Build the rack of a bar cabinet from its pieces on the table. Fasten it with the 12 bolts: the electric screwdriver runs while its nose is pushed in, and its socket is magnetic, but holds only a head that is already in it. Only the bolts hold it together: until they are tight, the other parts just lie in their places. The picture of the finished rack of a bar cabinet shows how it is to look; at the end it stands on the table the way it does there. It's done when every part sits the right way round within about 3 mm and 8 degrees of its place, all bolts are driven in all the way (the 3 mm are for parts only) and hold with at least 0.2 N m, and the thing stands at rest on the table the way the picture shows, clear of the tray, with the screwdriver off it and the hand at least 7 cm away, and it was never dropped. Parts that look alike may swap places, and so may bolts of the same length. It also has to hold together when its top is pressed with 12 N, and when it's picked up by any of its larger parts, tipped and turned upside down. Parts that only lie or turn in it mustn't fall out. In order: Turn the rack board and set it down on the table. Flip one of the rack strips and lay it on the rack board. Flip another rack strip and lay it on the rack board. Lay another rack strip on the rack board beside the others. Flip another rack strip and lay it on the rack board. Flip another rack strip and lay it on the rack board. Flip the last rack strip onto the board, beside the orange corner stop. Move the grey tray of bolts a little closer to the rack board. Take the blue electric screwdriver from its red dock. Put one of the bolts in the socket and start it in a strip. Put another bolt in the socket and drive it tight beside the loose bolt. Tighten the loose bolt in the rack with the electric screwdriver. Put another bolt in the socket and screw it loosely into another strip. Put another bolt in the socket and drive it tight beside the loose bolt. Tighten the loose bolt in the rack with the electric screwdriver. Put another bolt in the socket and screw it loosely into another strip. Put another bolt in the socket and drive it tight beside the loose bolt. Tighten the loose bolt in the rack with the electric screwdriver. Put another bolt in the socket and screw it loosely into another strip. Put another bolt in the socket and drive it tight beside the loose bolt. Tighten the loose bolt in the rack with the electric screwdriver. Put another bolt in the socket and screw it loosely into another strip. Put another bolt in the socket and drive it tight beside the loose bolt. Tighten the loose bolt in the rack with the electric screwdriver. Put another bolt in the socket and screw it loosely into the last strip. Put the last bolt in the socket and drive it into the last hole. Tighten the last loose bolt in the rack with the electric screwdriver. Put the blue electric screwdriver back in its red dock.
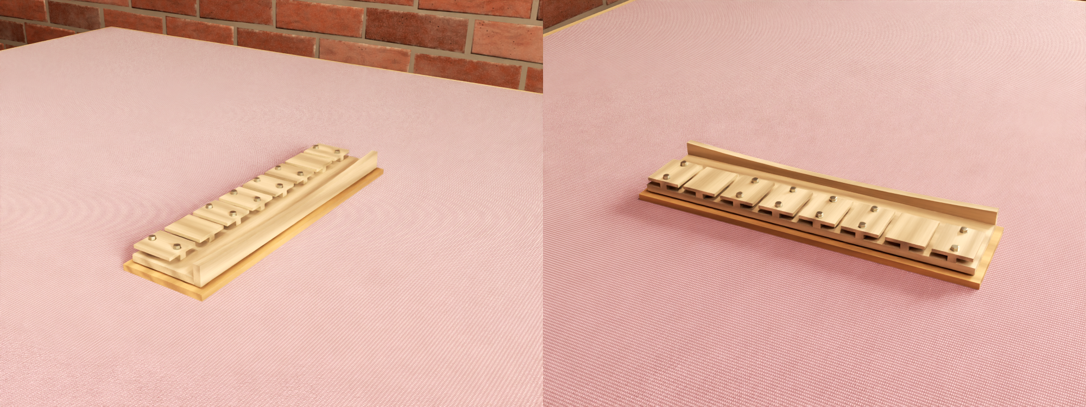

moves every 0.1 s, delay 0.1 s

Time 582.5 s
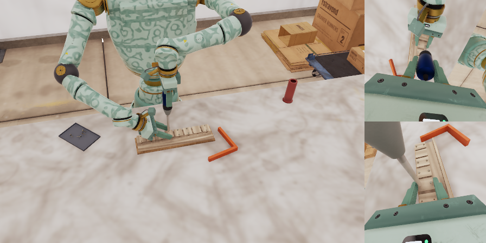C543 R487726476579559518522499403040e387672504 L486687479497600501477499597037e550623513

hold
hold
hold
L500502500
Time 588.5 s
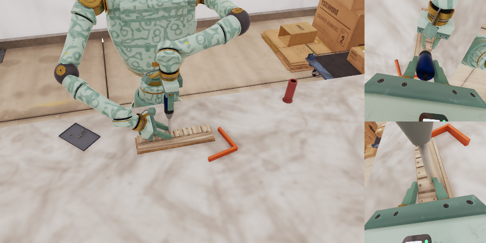C543 R487726476579559518522500403040e387672504 L488686472497600500478499597037e548622512

hold
hold
hold
hold
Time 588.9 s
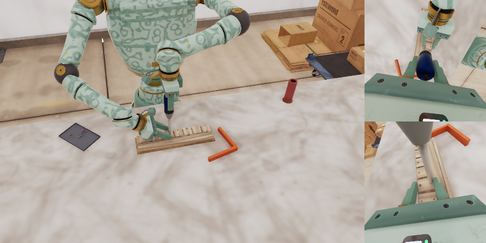C543 R487726476579559518522500403040e387672504 L488686472497600500478499597037e548622512

hold
hold
hold
L500500501
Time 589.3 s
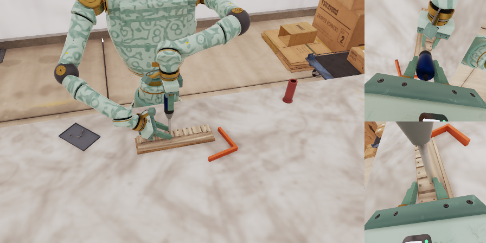C543 R487726476579559518522500403040e387672504 L488686472497600500478499597037e548622512

L500501501
L501502501
L501503501
L500503501
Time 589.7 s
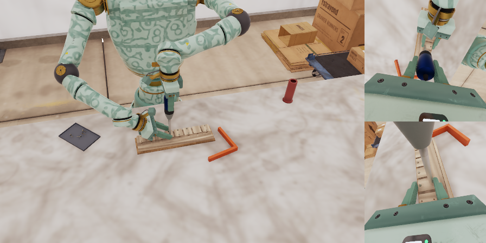C543 R487726476579559518522499403040e387672504 L488687472497600500478499597037e548622512

L500503501
hold
hold
L500502500
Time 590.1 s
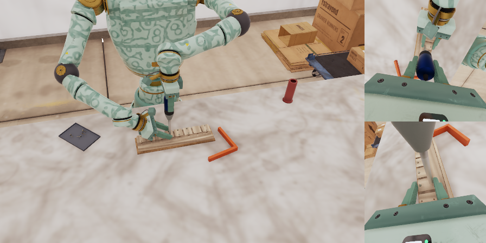C543 R487726476579559518522499402040e387672504 L488687472497600500478499597037e549623512

L500503500
hold
hold
hold
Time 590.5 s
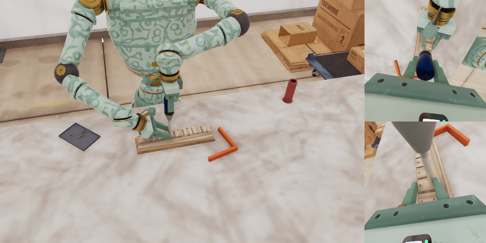C543 R487726476579559518522499402040e387672504 L488688472497600501478499597037e548623512

L500503501
hold
hold
hold
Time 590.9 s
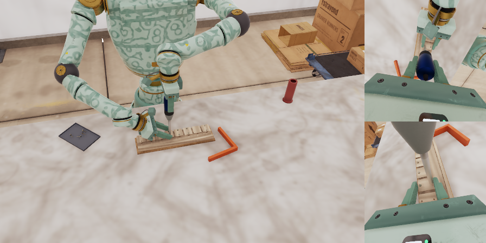C543 R487726476579559518522499402040e387672504 L488688472497600500478499597037e548623512

hold
hold
hold
hold
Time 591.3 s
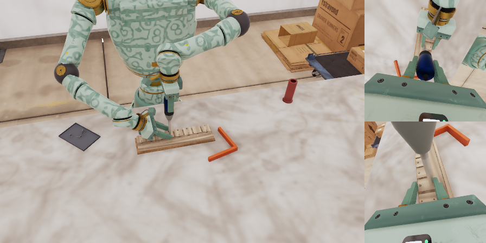C543 R487726476579559518522499402040e387672504 L488688472497600500478499597037e548623512

L501503501
L501504501
hold
hold
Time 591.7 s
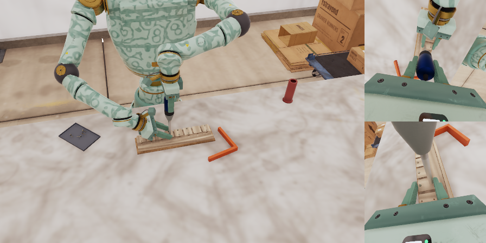C543 R487726476579559518522499402040e387672504 L488688472497600500478499597037e549623512

L500503500
hold
L500504501
hold
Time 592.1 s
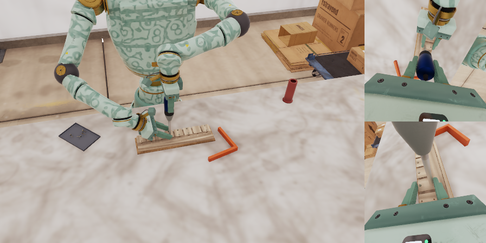C543 R487726476579559518522499402040e387672504 L488688472497600501478499597037e548624512

hold
hold
hold
hold
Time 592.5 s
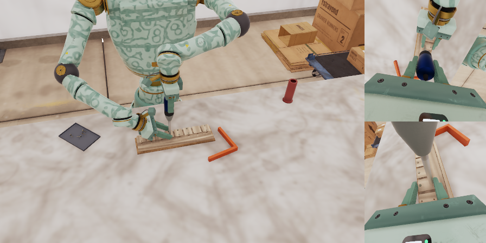C543 R487726476579559518522499402040e387672504 L488689472497600500478499597037e548624512

L500504501
hold
hold
hold
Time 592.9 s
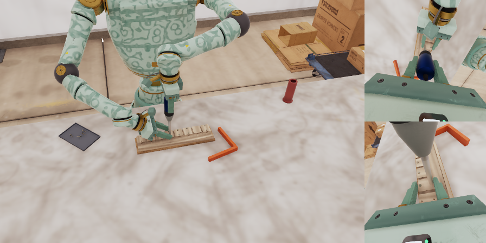C543 R487726476579559518522500402040e387671504 L488689472497600500477499597037e548624512

hold
L501504500
hold
hold
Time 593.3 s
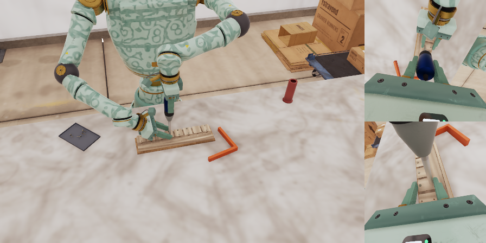C543 R487726476579559518522500402040e387672504 L488689472497600500478499597037e548624512

L500503501
hold
hold
Le501511500
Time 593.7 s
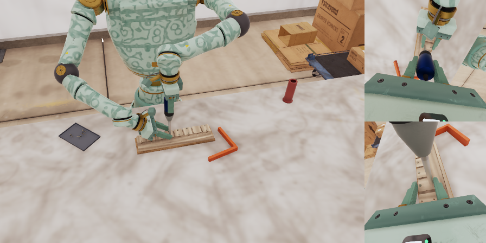C543 R487726476579559518522500402040e387672504 L488689472497600500478499597037e548624512

hold
L501499501
L500494501
L500492501
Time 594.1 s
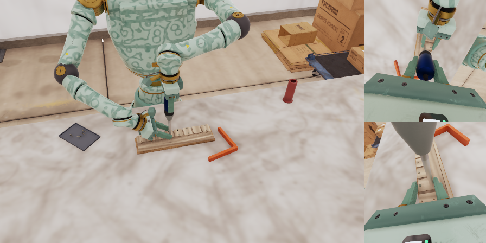C543 R487726476579559518522500402040e387672504 L488688472497600500478499597037e549626512

L500488501
L500484501
L500484500
R500500501 L500485500
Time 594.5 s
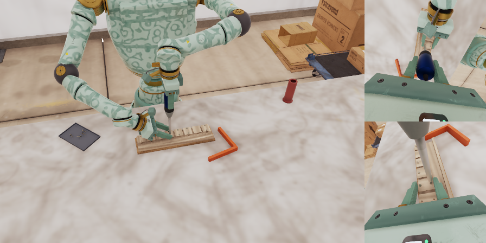C543 R487726476579559518522500403040e387672504 L488683472497600500478499597037e549623512

R500500501500500500514 L500486500
L500491500
hold
hold
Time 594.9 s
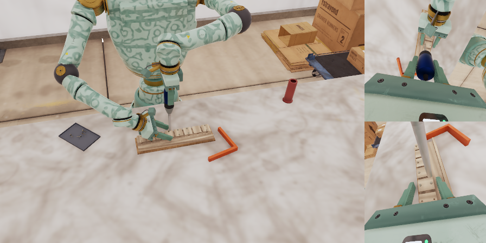C543 R487726476579559518522500403054e387672504 L488679472497600500478499597037e549620512

hold
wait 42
R498496500
R495491499
R490488498
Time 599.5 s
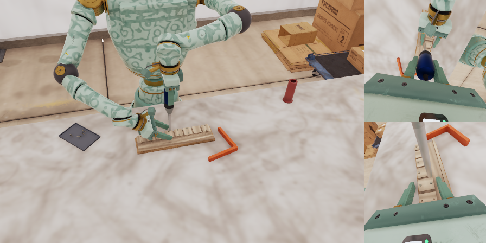C543 R487725476579559518522500403054e386672504 L488679472497600500478499597037e549620512

R484487496
R475483495
R465478494500500500460
R459480494500500502460
